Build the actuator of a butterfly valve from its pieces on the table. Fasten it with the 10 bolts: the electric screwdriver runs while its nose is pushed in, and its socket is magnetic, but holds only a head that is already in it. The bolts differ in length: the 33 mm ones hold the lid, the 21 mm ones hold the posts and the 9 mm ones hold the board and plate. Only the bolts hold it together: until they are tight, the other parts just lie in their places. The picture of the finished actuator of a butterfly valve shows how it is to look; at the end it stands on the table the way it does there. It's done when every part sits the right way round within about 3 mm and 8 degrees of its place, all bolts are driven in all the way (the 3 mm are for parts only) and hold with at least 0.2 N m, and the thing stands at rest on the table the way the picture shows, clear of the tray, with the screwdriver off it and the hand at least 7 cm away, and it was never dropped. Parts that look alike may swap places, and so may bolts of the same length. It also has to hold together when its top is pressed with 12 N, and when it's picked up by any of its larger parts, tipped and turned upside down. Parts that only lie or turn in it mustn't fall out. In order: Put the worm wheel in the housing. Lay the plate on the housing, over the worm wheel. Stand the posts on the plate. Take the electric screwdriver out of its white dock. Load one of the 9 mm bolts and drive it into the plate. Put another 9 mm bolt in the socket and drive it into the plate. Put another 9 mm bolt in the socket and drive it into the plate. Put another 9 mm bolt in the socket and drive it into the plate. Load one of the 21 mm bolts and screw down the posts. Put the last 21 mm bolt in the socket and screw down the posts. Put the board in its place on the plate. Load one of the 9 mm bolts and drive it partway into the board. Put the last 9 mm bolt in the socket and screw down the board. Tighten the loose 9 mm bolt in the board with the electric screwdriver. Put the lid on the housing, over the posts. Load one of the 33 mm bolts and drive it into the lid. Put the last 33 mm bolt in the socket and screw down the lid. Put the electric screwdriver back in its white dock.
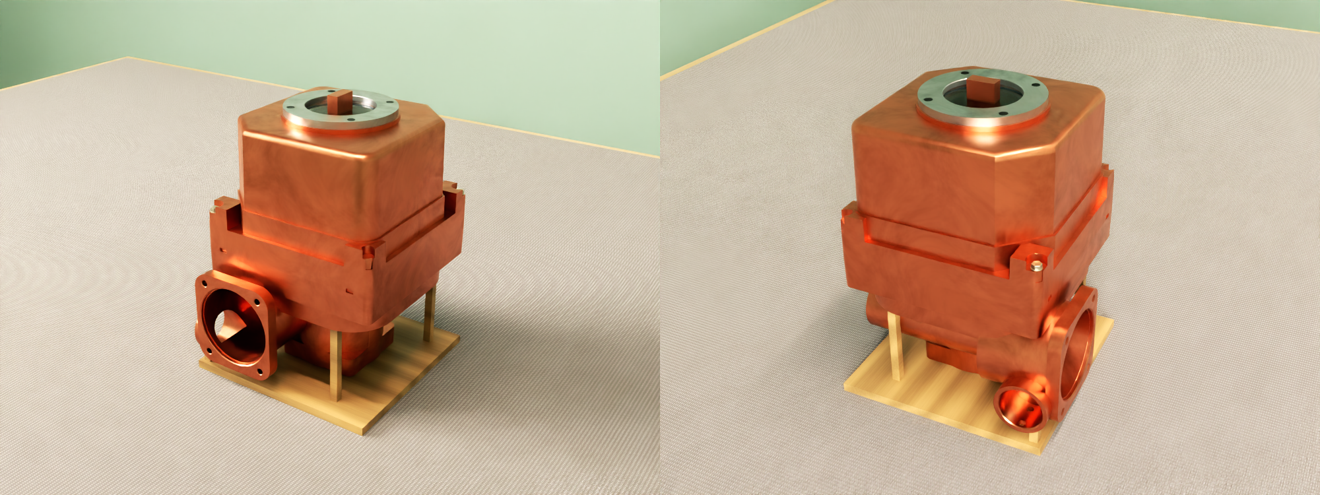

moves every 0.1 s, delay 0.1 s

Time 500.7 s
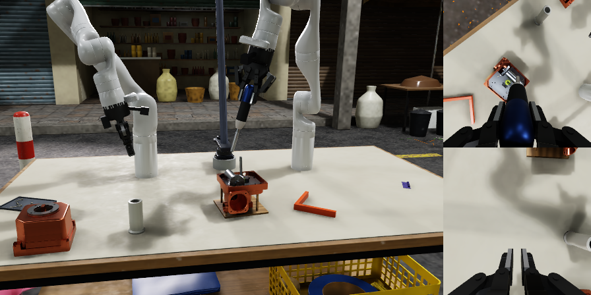C515 R422589549527596500530492405010e362479604 L521544540481598495414486550032e570465614

R448520503496495506500 L523504486503499482500
R447520502496495507500 L514520492501500489500
R447520502497494507500 L505533498500500495500
R447519502497494507500 L501538502
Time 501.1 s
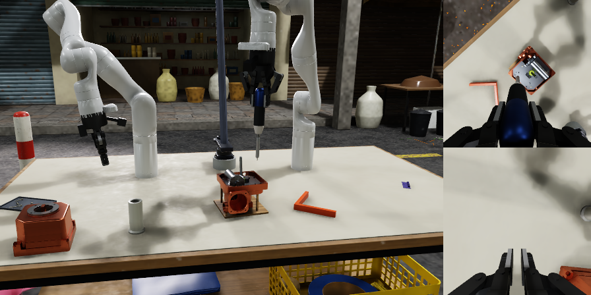C515 R400598550519598497539490408010e355483611 L527551537499600497413500549032e563469608

R446519503497495507500e484512515 L500534501
R447519503497495508500 L500525501
R446519502497494508500 L501516500
R446518502497494508500 L501507500
